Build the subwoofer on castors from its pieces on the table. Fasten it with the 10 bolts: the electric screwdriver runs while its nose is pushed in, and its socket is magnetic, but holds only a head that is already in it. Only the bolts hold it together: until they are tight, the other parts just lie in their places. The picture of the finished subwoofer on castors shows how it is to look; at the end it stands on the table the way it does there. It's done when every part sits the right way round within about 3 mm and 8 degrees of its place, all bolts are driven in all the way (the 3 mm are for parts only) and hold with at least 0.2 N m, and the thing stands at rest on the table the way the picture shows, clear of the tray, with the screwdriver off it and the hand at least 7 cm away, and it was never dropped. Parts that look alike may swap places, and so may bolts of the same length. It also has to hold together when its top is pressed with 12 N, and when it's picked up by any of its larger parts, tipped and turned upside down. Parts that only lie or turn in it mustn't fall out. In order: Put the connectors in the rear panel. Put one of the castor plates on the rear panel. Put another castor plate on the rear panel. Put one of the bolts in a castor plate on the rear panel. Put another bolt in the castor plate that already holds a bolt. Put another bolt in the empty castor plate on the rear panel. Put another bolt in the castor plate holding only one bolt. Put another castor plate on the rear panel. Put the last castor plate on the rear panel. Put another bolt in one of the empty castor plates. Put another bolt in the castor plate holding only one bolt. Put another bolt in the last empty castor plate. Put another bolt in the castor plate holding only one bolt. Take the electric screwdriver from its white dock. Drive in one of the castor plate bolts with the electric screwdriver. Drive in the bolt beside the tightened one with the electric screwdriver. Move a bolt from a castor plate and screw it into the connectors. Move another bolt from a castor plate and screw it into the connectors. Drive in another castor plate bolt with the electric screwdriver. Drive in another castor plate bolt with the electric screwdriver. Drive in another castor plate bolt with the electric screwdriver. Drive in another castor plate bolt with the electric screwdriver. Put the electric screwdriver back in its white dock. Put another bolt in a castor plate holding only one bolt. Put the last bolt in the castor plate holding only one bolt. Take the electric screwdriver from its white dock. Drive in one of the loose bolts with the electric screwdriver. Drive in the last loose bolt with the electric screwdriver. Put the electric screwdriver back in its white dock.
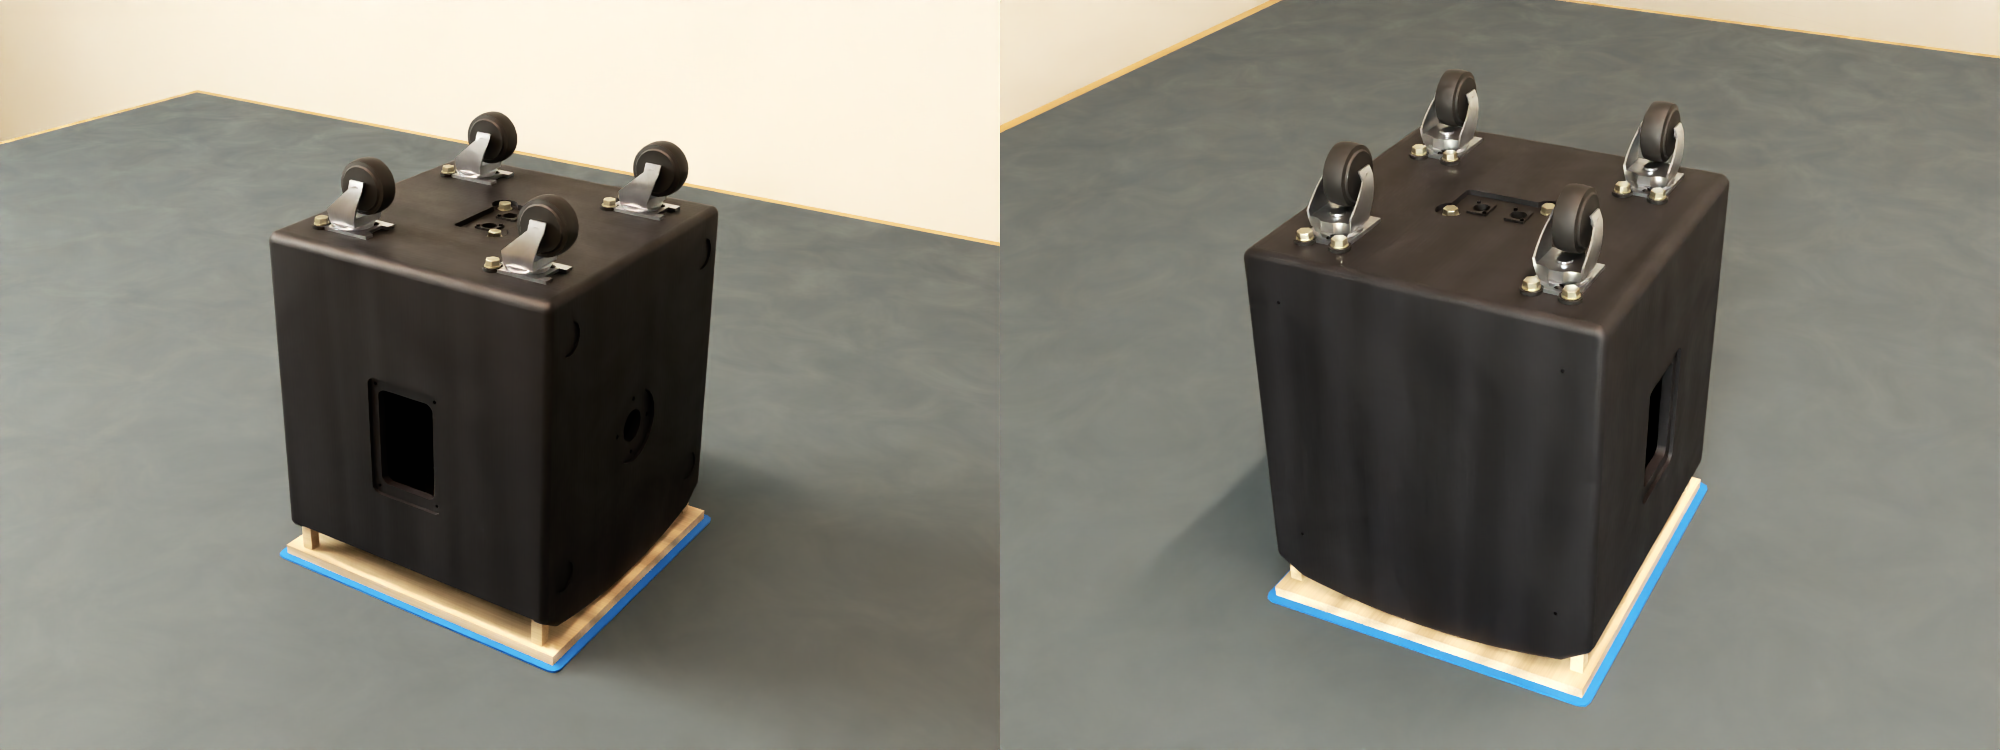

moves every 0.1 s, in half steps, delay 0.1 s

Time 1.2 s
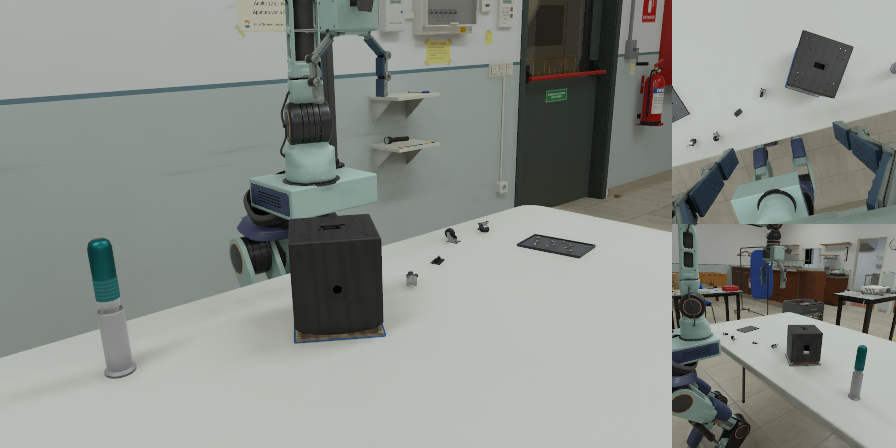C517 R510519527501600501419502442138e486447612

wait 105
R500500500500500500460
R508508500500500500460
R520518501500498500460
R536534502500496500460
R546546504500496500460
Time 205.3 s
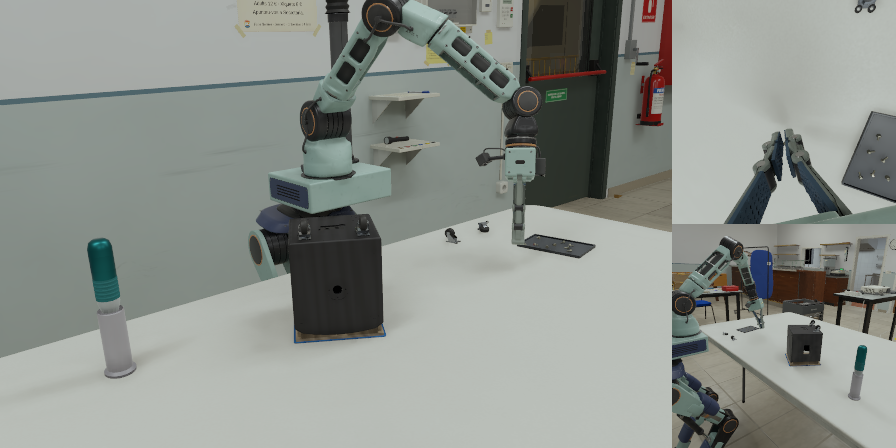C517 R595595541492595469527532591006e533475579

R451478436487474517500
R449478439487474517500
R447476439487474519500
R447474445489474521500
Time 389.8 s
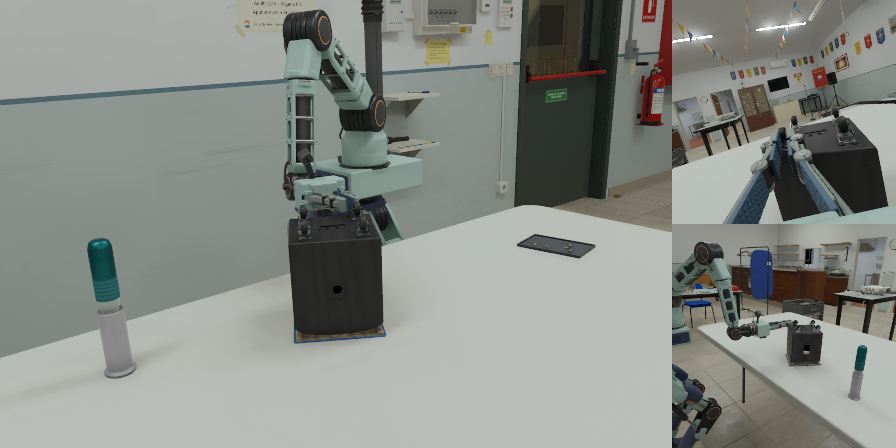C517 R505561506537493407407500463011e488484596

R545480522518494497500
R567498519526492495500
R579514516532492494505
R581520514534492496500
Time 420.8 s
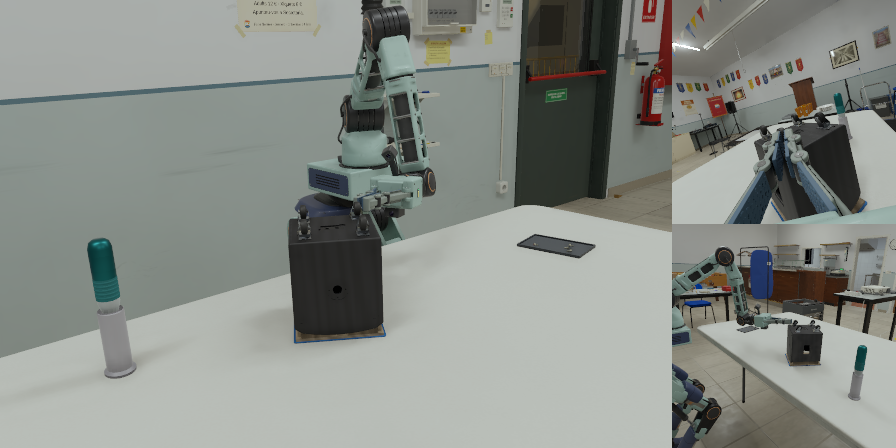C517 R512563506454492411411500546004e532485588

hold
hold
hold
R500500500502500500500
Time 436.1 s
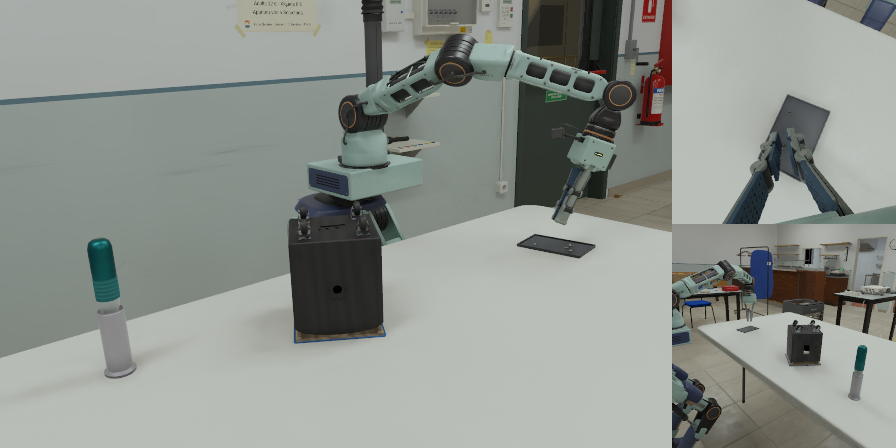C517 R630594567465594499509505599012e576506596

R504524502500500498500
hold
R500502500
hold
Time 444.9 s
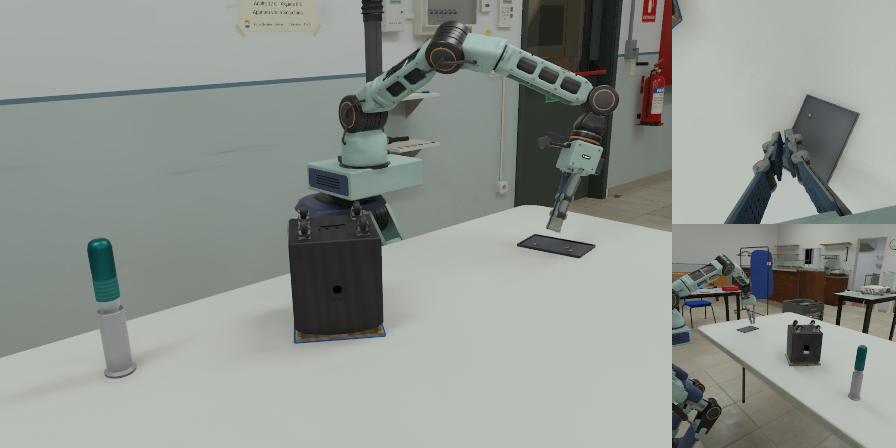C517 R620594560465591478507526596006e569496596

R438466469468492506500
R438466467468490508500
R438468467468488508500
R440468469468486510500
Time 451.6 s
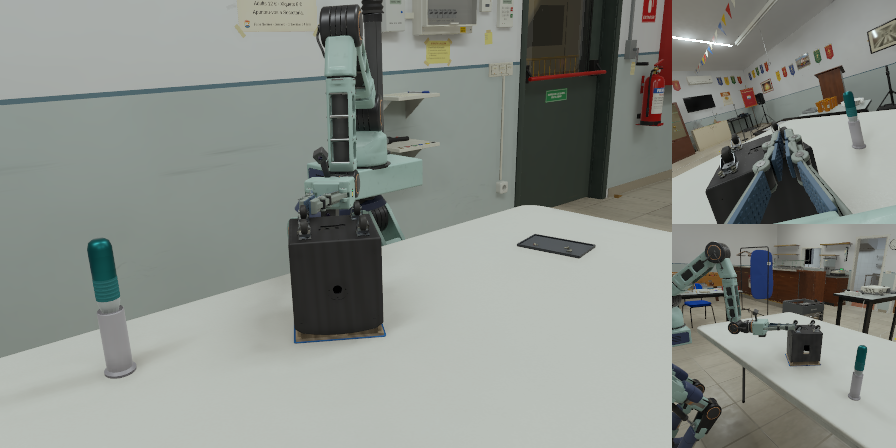C517 R488563504478493403402501522006e508482590

hold
R498504500
hold
R500504500
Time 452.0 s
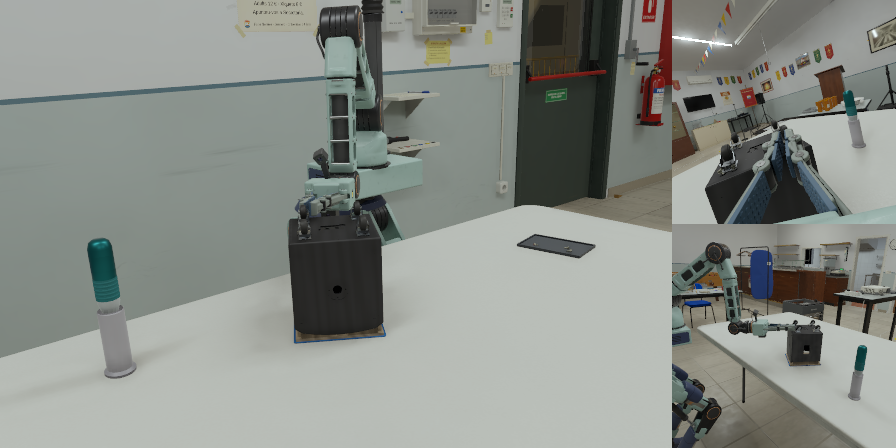C517 R488563504479493403402501521006e508483590

R500504498
R500504498
R500504500
R500504502
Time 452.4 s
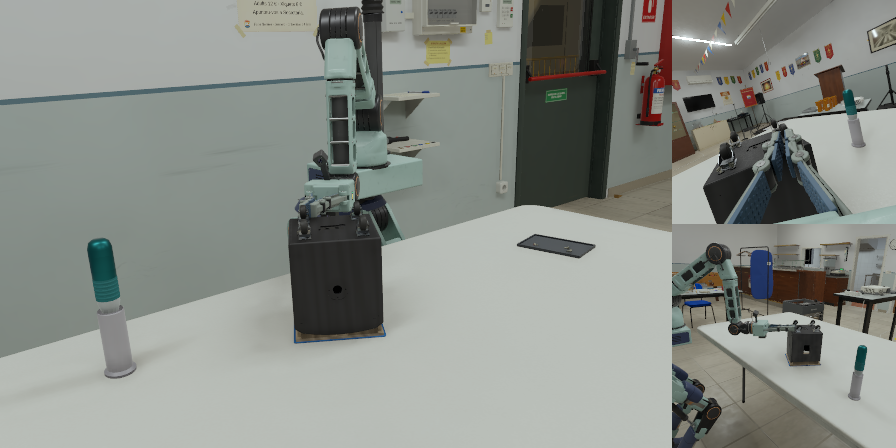C517 R488564504479493403402501521006e508483590

R500504500
R500504500
R500500500
hold
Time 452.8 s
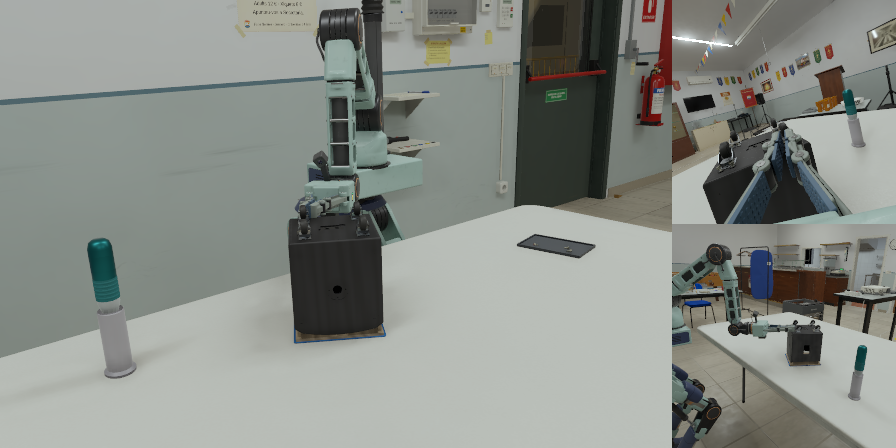C517 R488564504479492403402501521006e508484589

hold
hold
hold
hold
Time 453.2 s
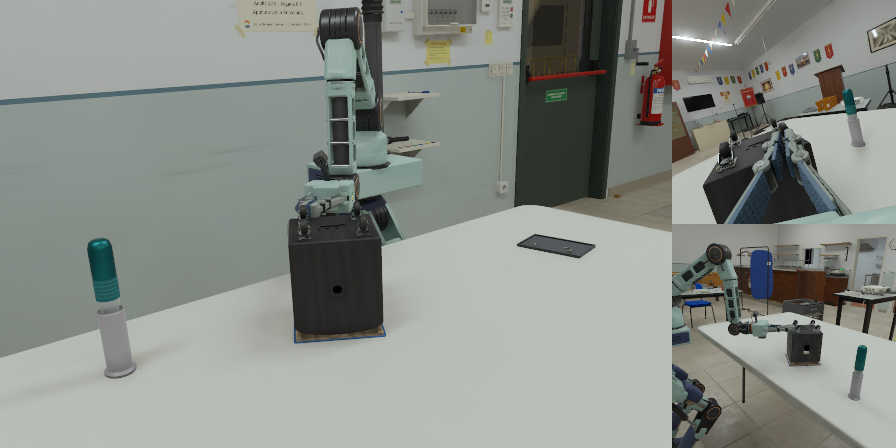C517 R488564504479493403402501521006e508484589

hold
R500500500500500500514
R500500500500500500504
hold
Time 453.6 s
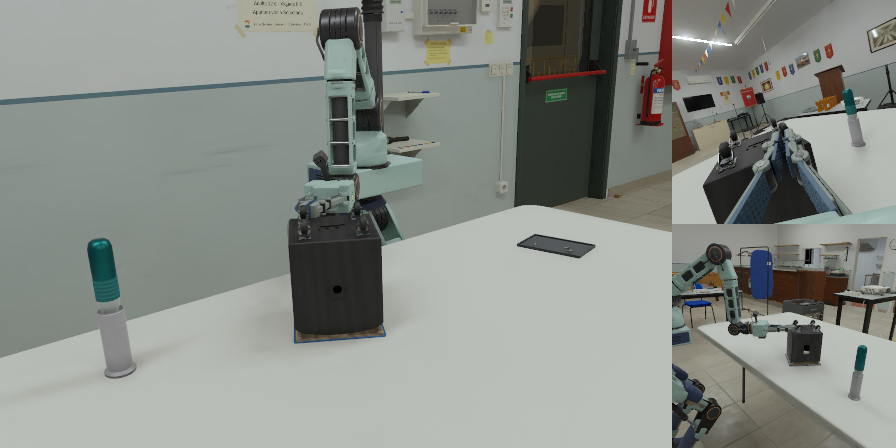C517 R488564504479493403402501521009e508484589

hold
hold
hold
hold
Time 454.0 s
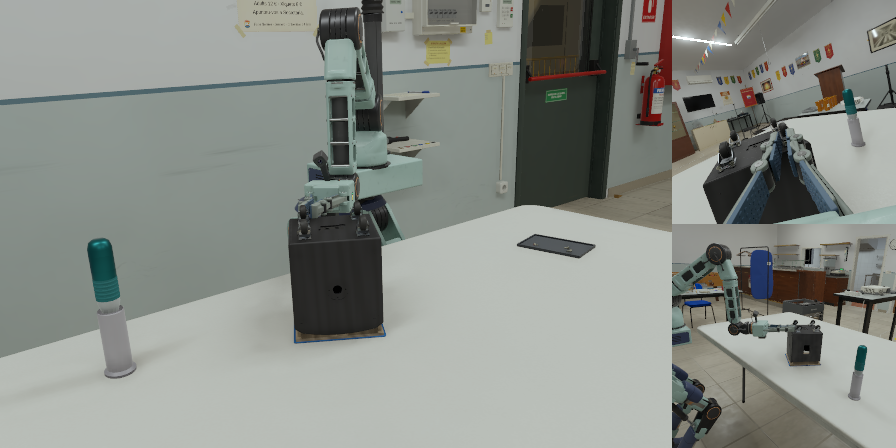C517 R488564504479493403402501521010e508484589

hold
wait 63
R502490506
R503474514
R513458523502502496500
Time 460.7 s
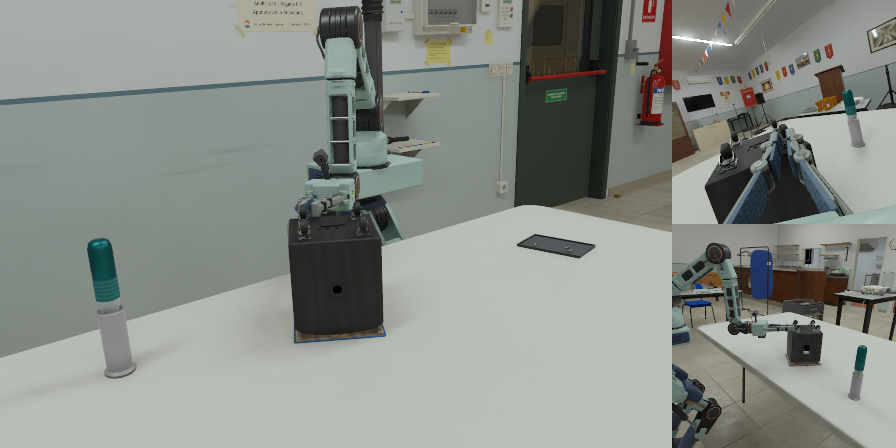C517 R488563505479493403402501521010e508483590

R528450529504506492500
R550444531505512488500
R568448535507518484505
R578464538509520482500
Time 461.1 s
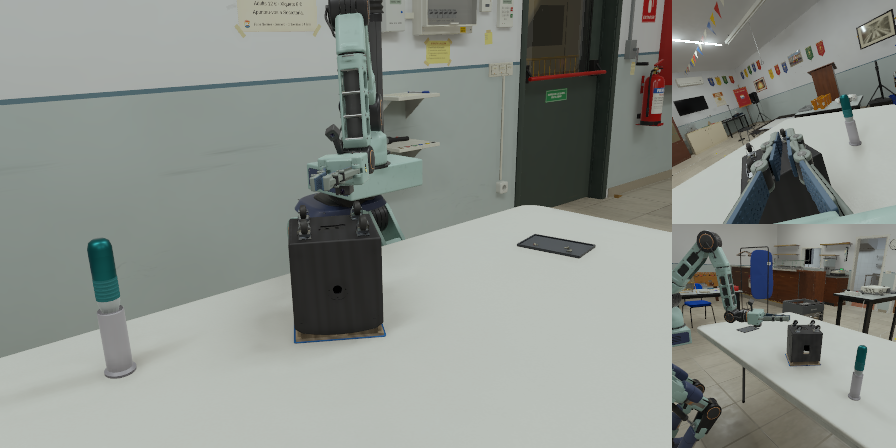C517 R497551513470499405405508529013e516467604

R582480542511522479500
R582498540511522479497
R586510540513522477500
R584518538513524475500
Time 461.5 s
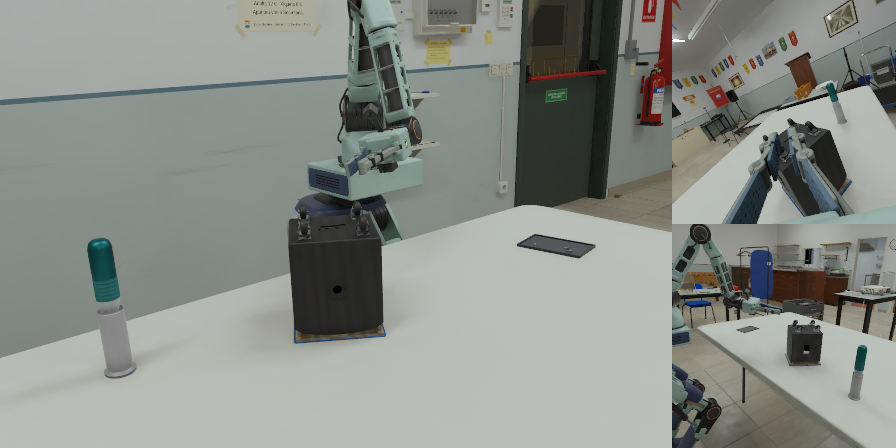C517 R513549521458511410412518544011e525461612

R576520536513524475500e530498506
R574524536513524475500
R570526536513524477500
R570528534513524477500
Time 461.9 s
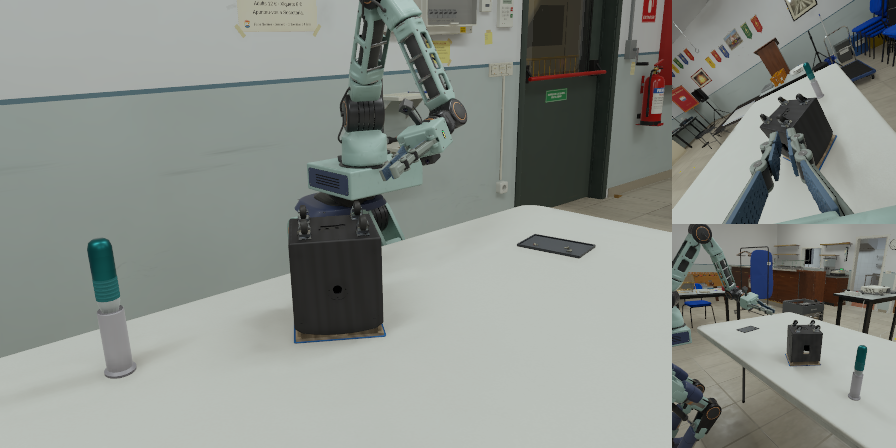C517 R530554530446528420425528560012e532459615

R572528532513526475500
R568526531513526473500
R566526531513524475500
R564526531513524475500e513518481
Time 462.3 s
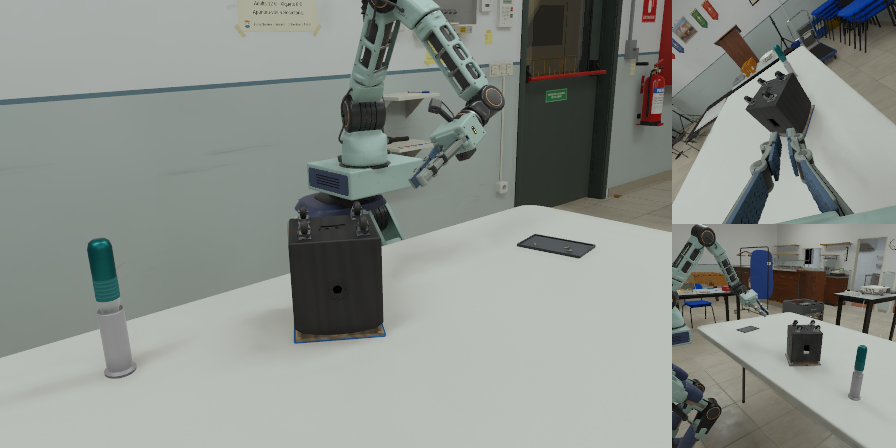C517 R545560537439546435444534576012e538462613

R562528529513524475500
R562526529513524475500
R562526529513524475500
R562526531513524475500
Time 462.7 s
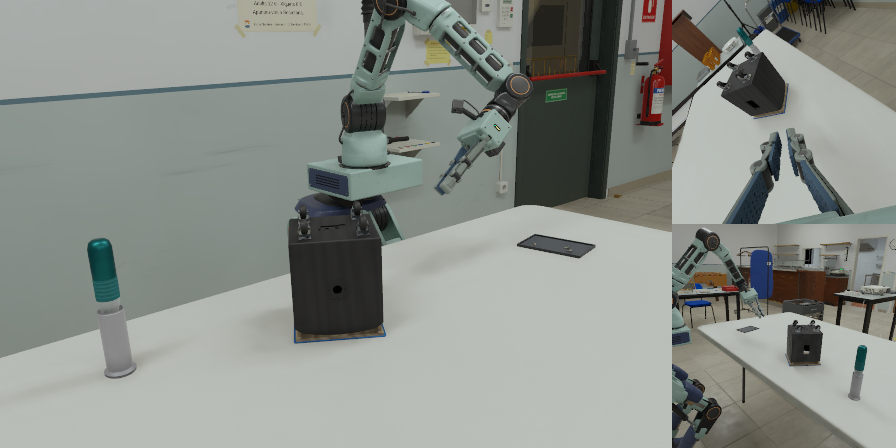C517 R559566545439563452465534588012e542466609

R562528531513524475500
R566530535513524475500
R566530533513522475500
R566530533513522475500
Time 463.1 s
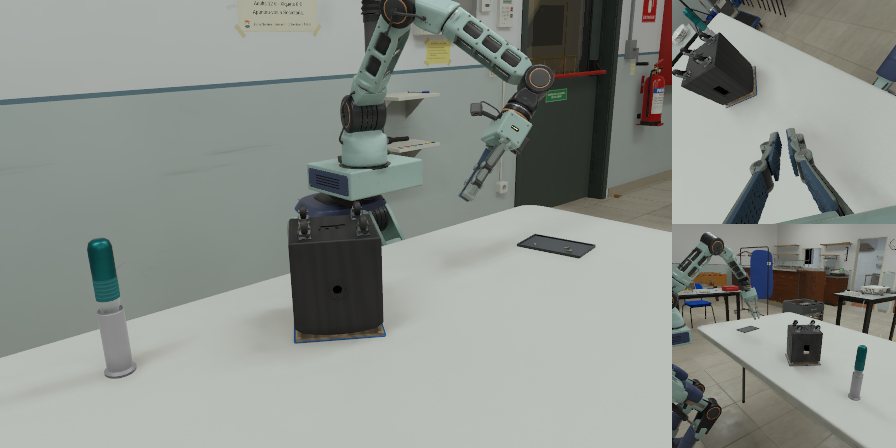C517 R573572552444577469488529595012e545470605

R568530535513524475500
R570532536513524475500
R570534534511522477500
R572536536511522477500e511530475
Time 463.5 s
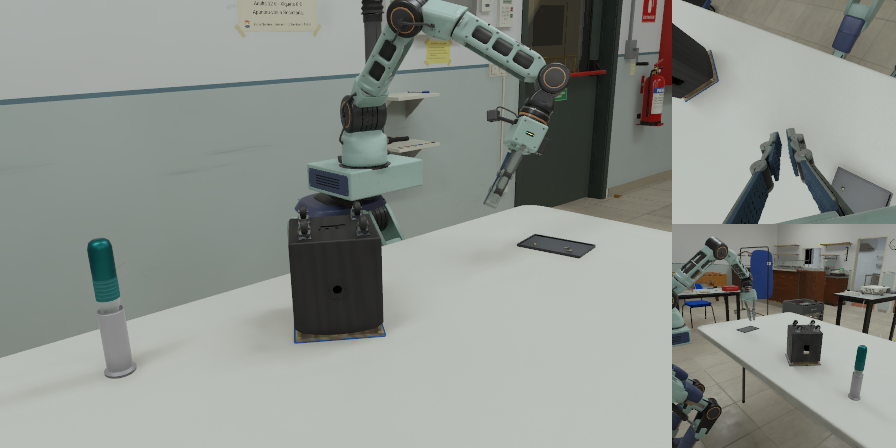C517 R590580561457589488513519597012e549477600

R572538538511520477500
R570540536511518479500
R568540535509516482500
R556542529507512486500
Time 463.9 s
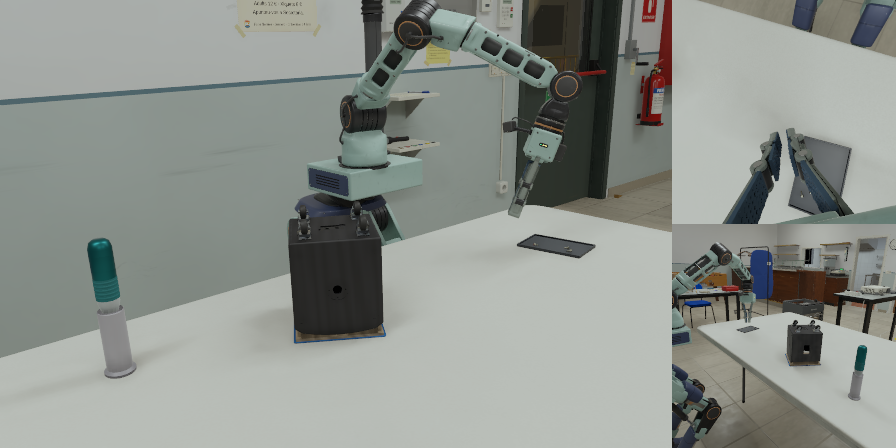C517 R604588569468595499527510596012e552482596

R543544522503510490500
R525542511502506494500
R510536503
R502522502
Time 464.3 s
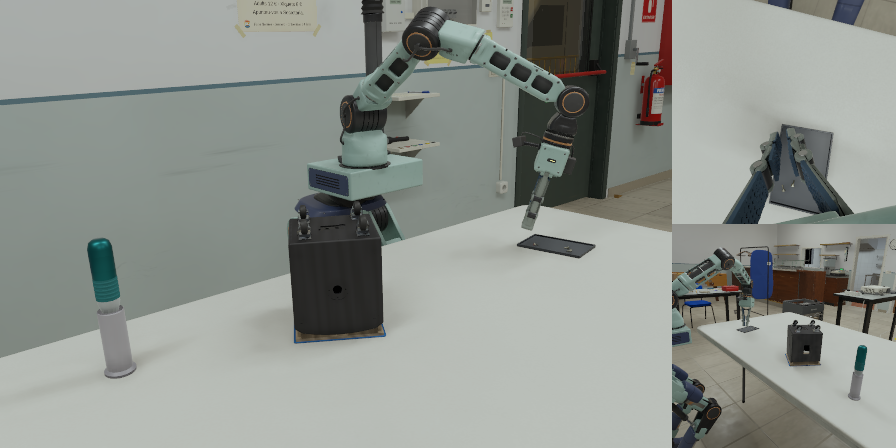C517 R612597573474596504533505594012e556488593

hold
R500500500
hold
hold
hold
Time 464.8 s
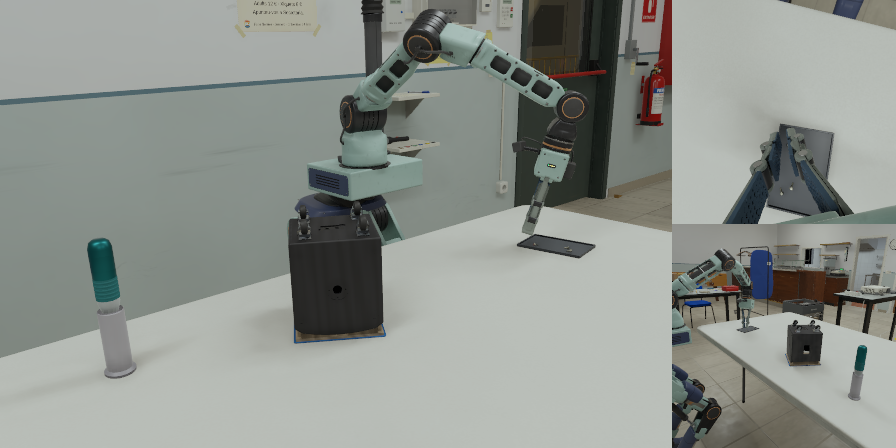C517 R612599573474597504533505594012e556489593

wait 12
R500502500
R504506500500502500500
R506508500
R506510500500502500500
R504508498500504500500
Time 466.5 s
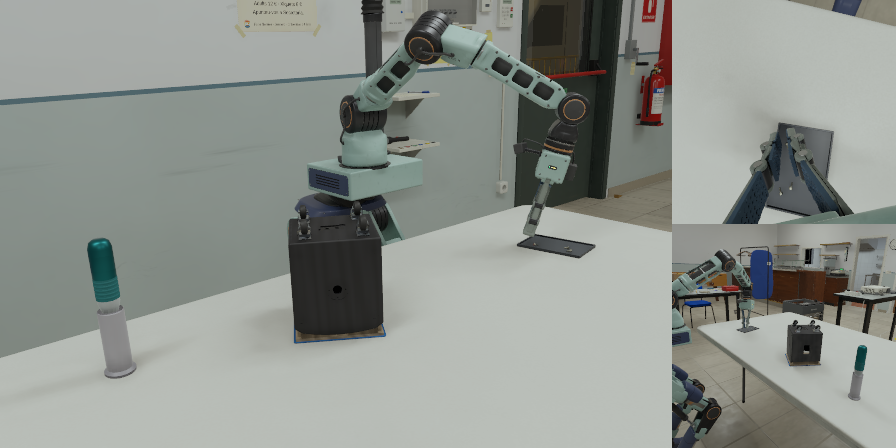C517 R613600573474597504534505594012e557490592

R504510498
R502510498500502500500
R502508498500502500500
R504508498500504500500
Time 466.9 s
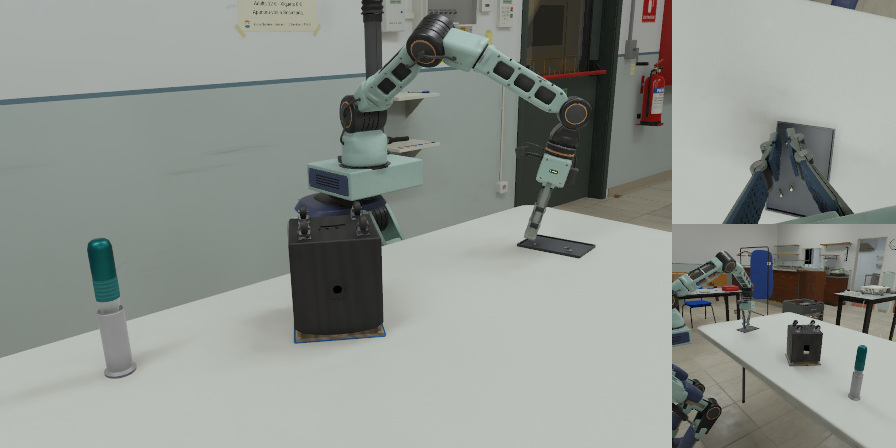C517 R614602572474596505536505593012e558492592

R504510500
R504510500500502500500
R502510500
R502510500
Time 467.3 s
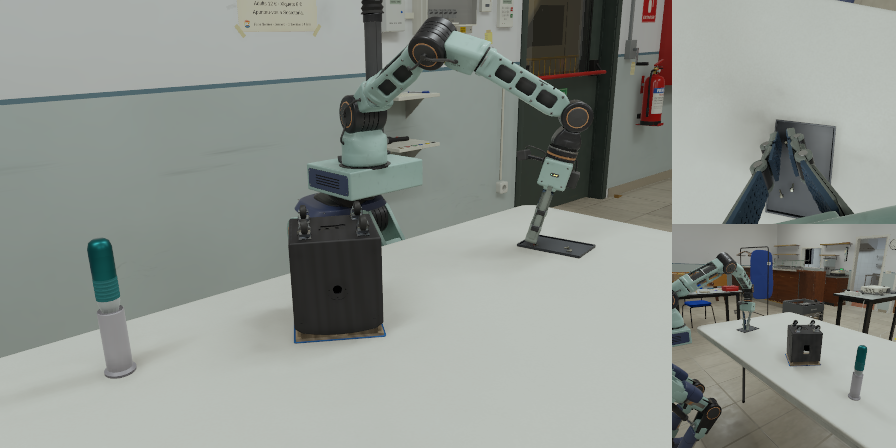C517 R615604572474596505538505592012e559494591

hold
R500504500
R500502502
R500502502
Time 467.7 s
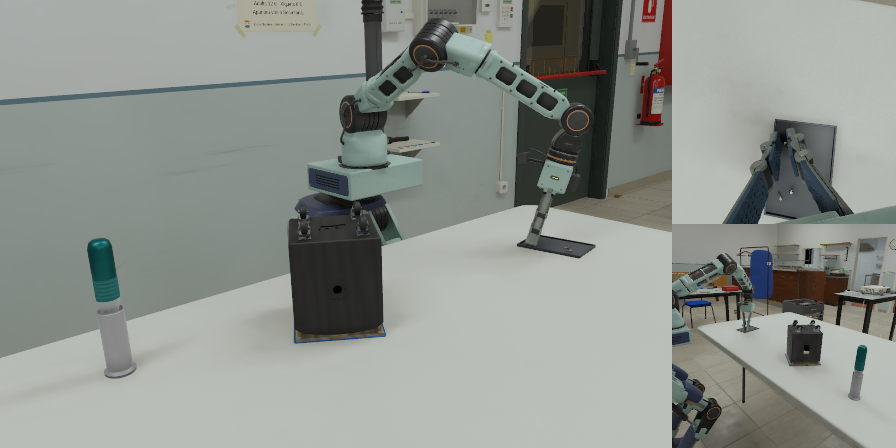C517 R615606572474596505538505592012e560494591

R500502500
R500504500
R500504500
R500504502
R500500500
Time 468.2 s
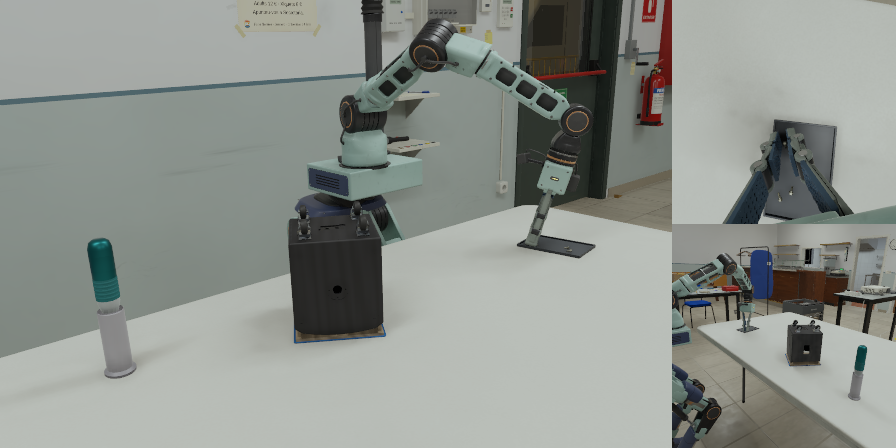C517 R615606573474596505538505592012e560495591

hold
hold
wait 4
R500500500500500500488
R500502502
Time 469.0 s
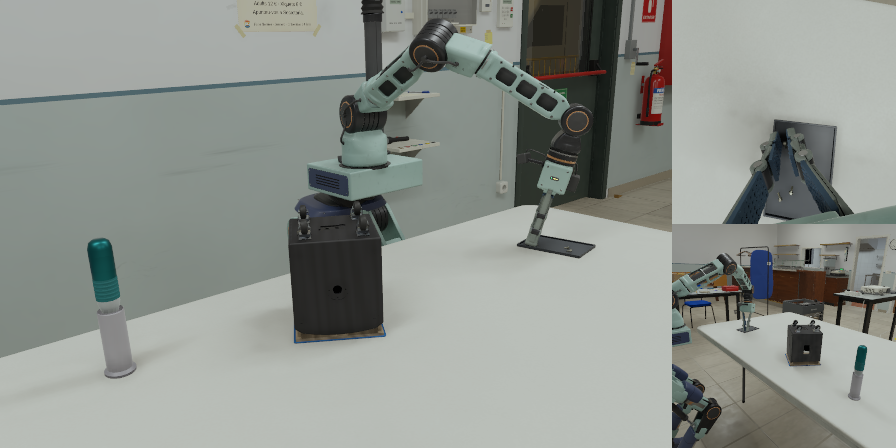C517 R615606573474596505538505592012e560495591

hold
hold
hold
hold
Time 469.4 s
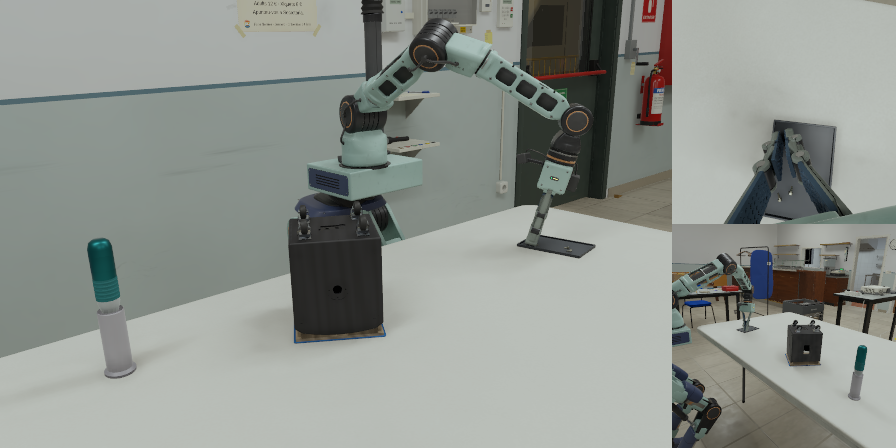C517 R615606573474596505538505592006e560494591

hold
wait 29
R500494498
R500478496
R497458490498494500500
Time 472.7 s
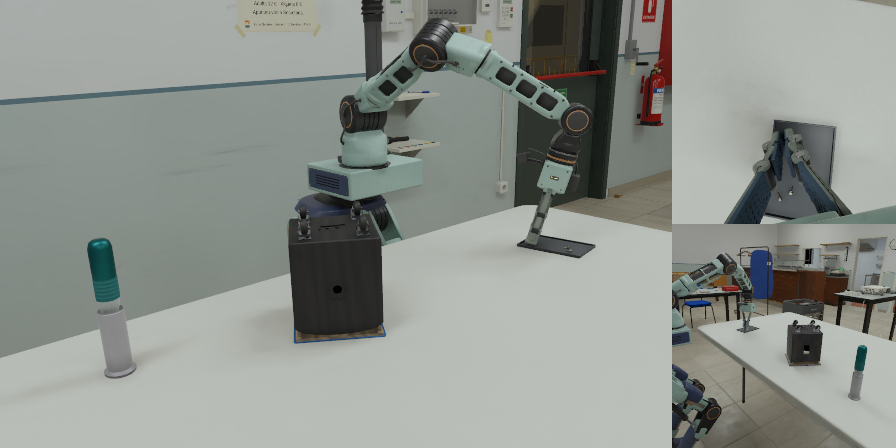C517 R615605573474596505538505592006e560494591

R493442478496488502500
R490430466494482504500
R488422457492478506500
R486420453490474509500
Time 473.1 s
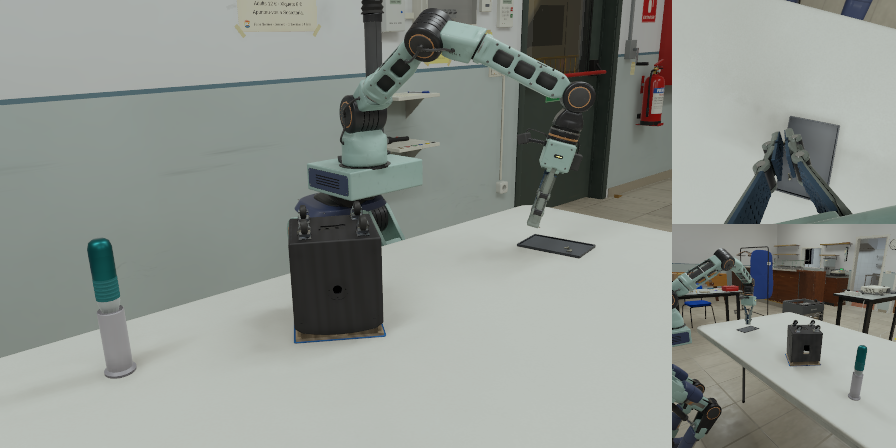C517 R613589566472596498526510596006e557487594

R485418451490470509500
R485420451490470509500
R485422449490470509500
R485428449488468509500
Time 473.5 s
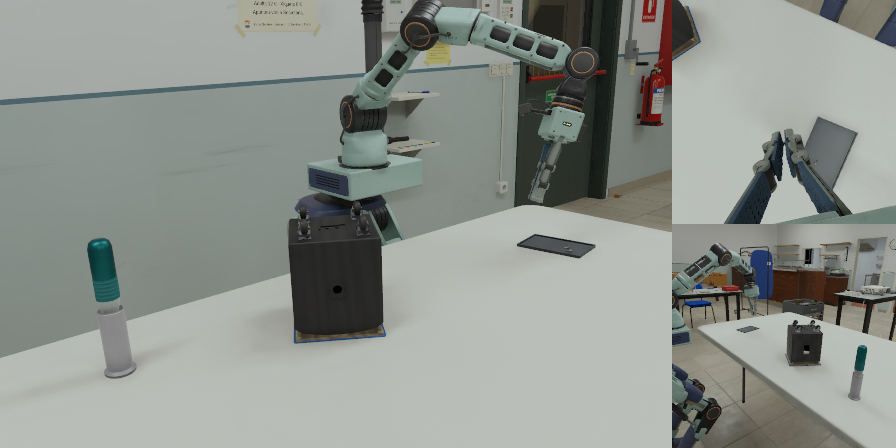C517 R610574556469594486506516598006e555483597

R483430451488468509500
R478434455488468509500
R470440458488468509500
R460446458488468509500
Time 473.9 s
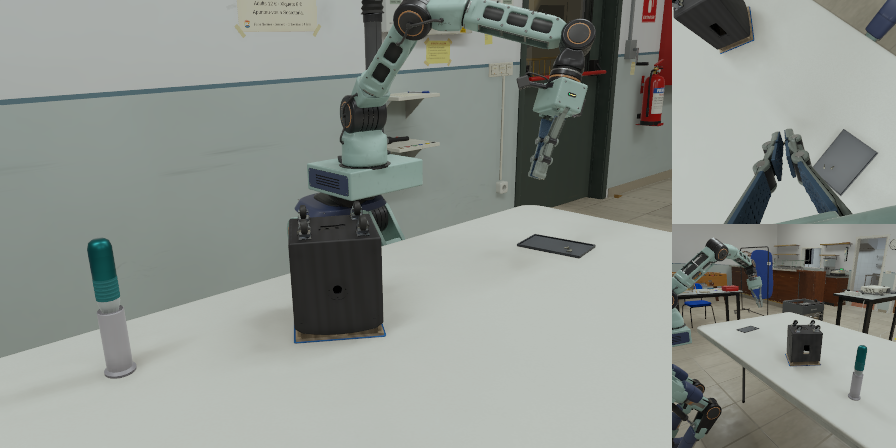C517 R604557544469590469478525594006e550475602

R454452458488466509500
R446458461488466509500
R438464465490468509500
R434470467490466509500
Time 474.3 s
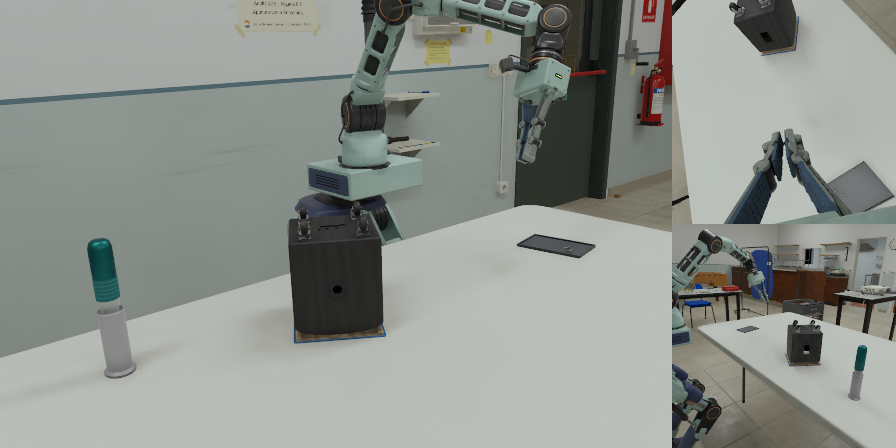C517 R595549536472585455456530585006e542468606

R432476469488466509500
R431482474488468509500
R433484477491468511500
R429488478491466511500
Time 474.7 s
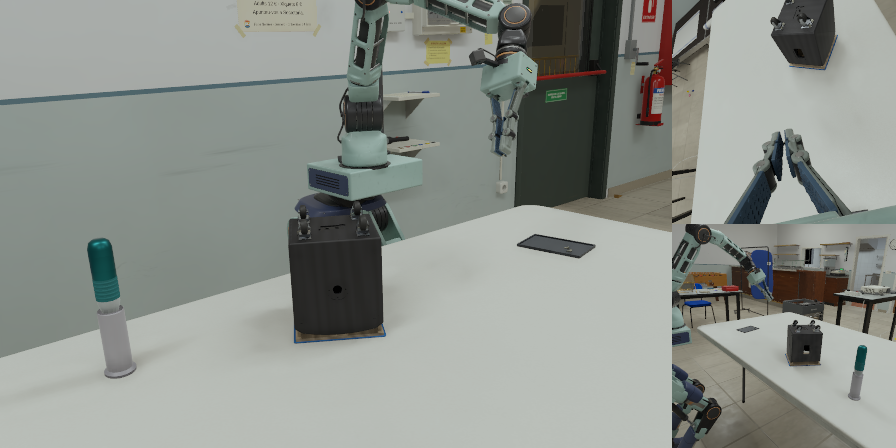C517 R580544529480579443434533568006e529459616

R427494478490466509500
R427500480490466509500
R425502482489466511500
R425504484489468511500
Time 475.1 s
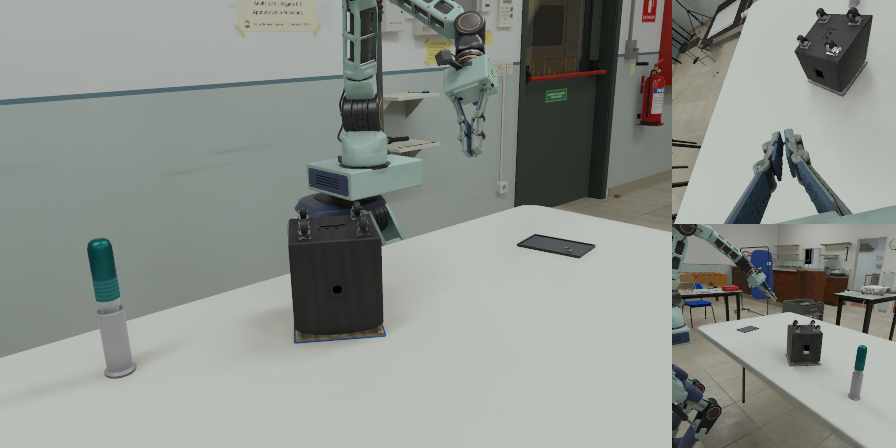C517 R562543523492572432415531543006e520451633

R423504484491468511500
R423506484491466511500
R423506484490466509500
R427508486490470509500
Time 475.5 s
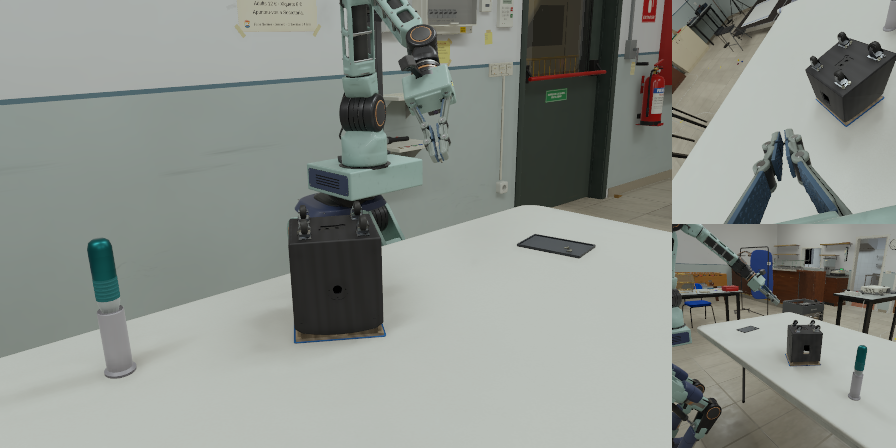C517 R547544520504568426406527521006e519449641

R431508488492472508500
R435510489494474508500
R429510488492472508500e483504487
R423510484490470509500
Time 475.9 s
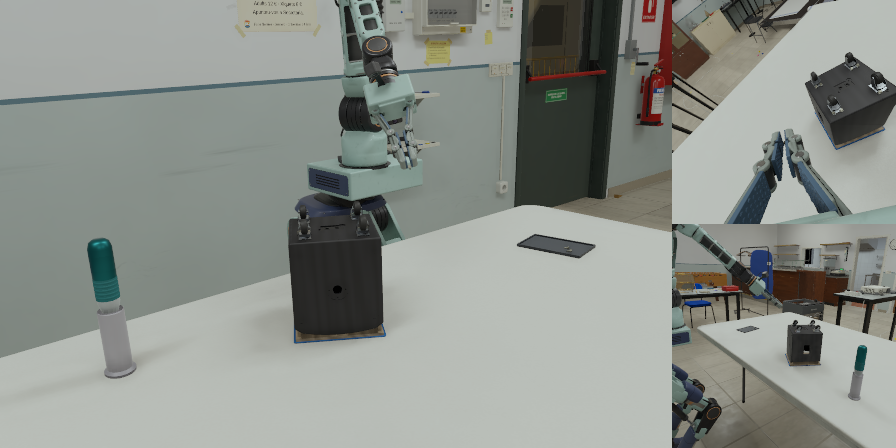C517 R531546517517564425402521496006e515449642

R417508480488468509500
R413510482490468509500
R415512482492468508500
R411514483493470510500
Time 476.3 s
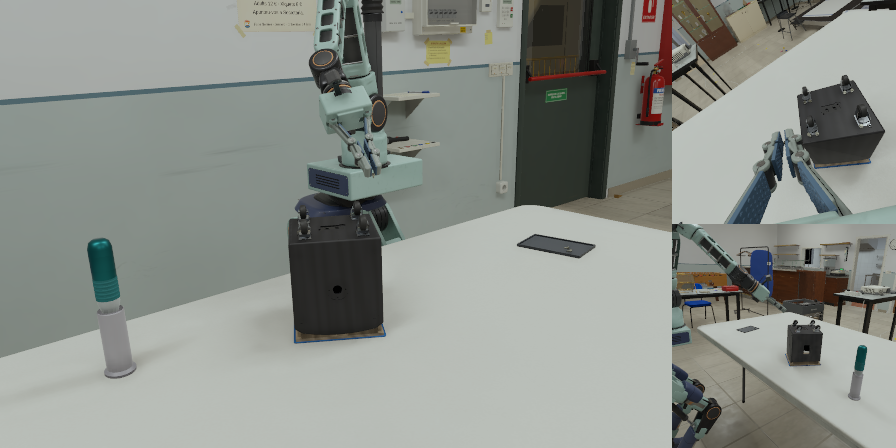C517 R515548513530560426405515473006e508451637

R409516481490472509500
R407516481490472509500
R413514480492474506500
R417512482494478506500
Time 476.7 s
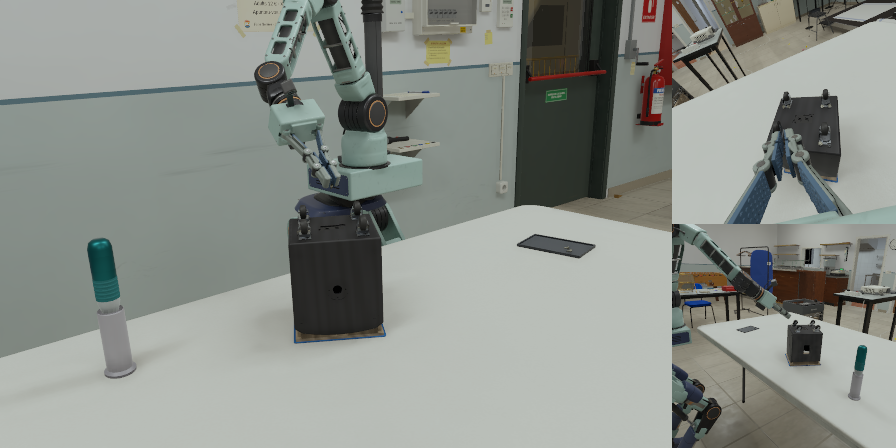C517 R495551509542558431413506452006e494458628

R429514482494482506500
R445516479496488504500
R471518475498494502500
R493518476
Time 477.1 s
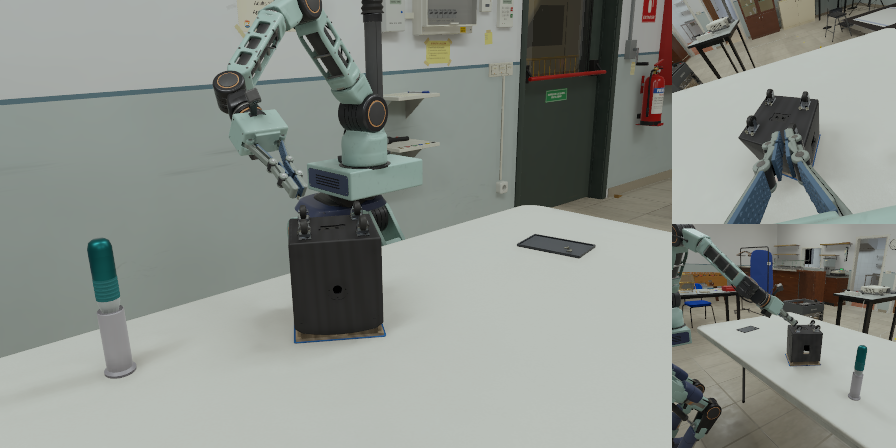C517 R481555504549558435420502441006e481468618

R505512486
hold
R500500500
hold
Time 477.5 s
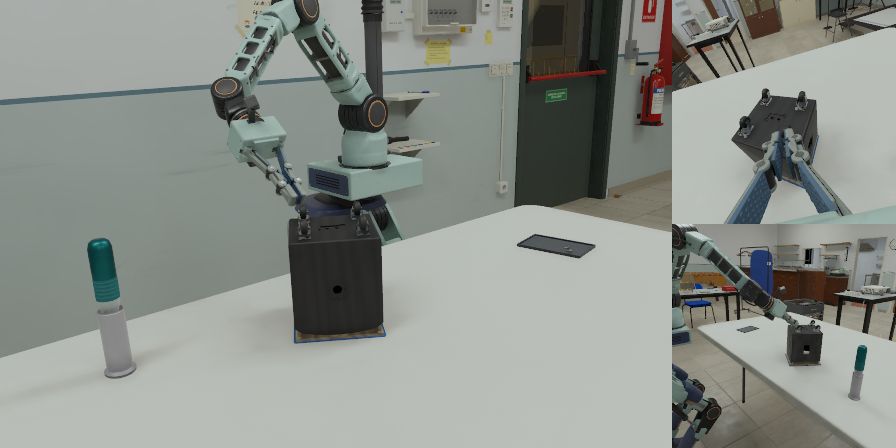C517 R482557502549558434419502441006e481469617

hold
hold
hold
R500500500500498500500
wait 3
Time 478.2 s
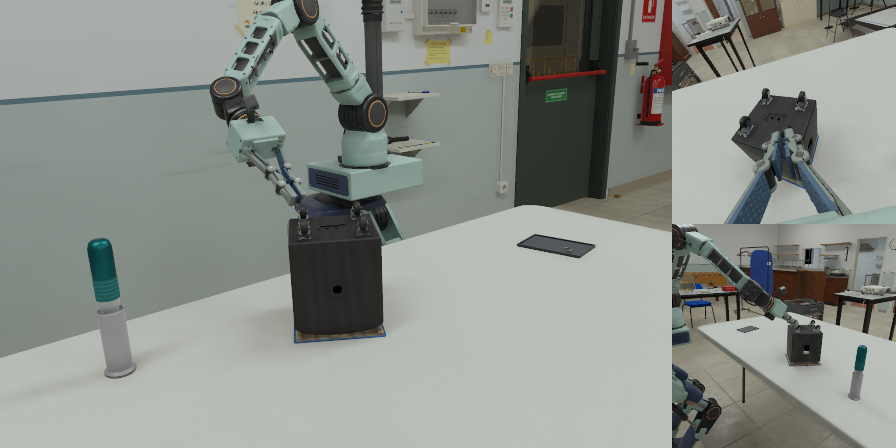C517 R482557502549558435420502440006e481470617

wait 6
R500502500494500496500
R500506500483500489500
R498508502477500483500e447528515
R498510502475500481500
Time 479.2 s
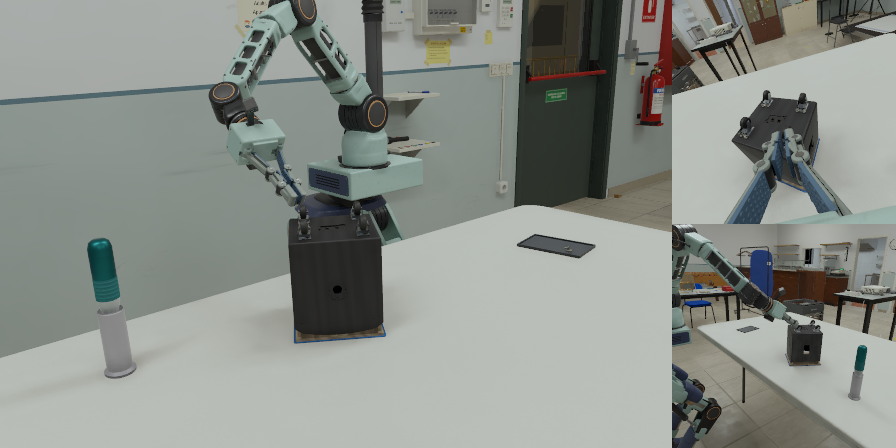C517 R482557502551552432420501440006e478471617

R500508502475500483500
R500510502477500483500
R500510502477500483500
R500510500477500483500
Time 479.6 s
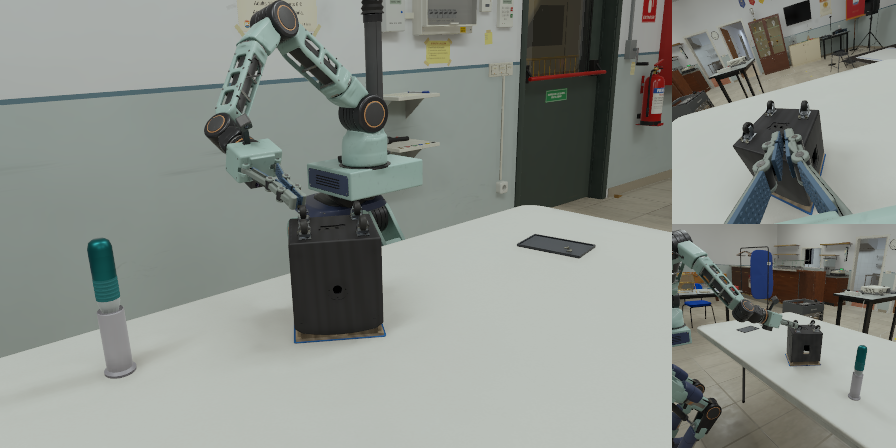C517 R482559502557532424420501440006e466479620

R500510500477500485500
R498508502479500485500
R498508502479500485500
R500510502481500487500
